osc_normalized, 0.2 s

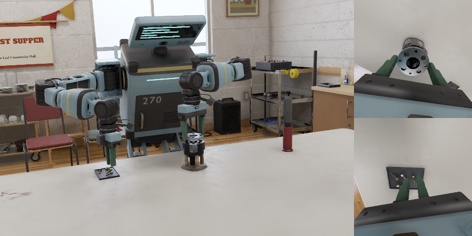R 489 -318 812, 0 0 -100, 94 33 0, 20. L 540 1 895, 0 0 -100, 41 -91 0, 80. Base. Camera 1865 -479 1247, -93 29 -20, 31 95 -5

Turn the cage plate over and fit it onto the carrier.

[0.001, -0.007, -0.071, 0.000, 0.000, 0.000, 0.64, 0.002, 0.000, -0.004, 0.000, 0.000, 0.000, -0.27, 0.000, 0.000, 0.000]
